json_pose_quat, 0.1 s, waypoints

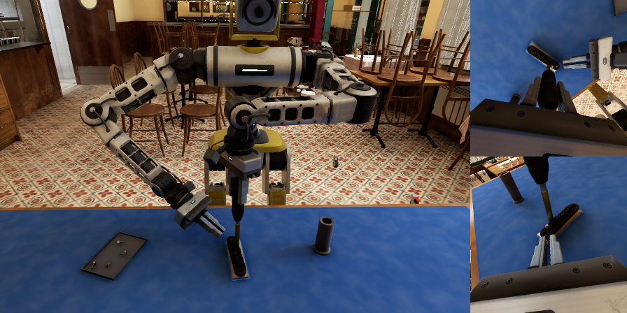R 375 -109 36, 45 76 -47, 86 -51 0, 8. L 419 -61 187, 0 0 -100, -86 -50 0, 31. Base. Camera 1024 -98 588, -90 4 -44, 4 100 2
{"right": {"position": [0.375, -0.109, 0.036], "rotation": [0.259, -0.743, -0.424, -0.448], "gripper": 0.008}, "left": {"position": [0.419, -0.061, 0.187], "rotation": [0.002, 0.867, -0.499, 0.002], "gripper": 0.031}, "base": [0.000, 0.000, 0.000]}

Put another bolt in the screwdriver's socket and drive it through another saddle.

{"right": {"position": [0.375, -0.109, 0.037], "gripper": 0.005}, "left": {"rotation": [0.003, 0.867, -0.498, 0.003], "gripper": 0.000}}
